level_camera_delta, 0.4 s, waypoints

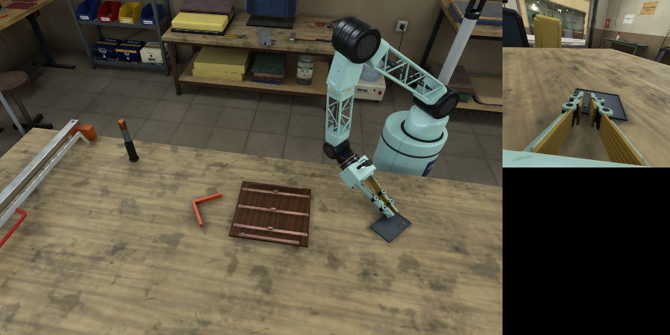R 562 1084 850, 59 41 -70, -76 0 -65, 15. Base. Camera 1120, 0 70 71, 100 0 0

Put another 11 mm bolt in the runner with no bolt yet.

R499514500500498500500 B500500500
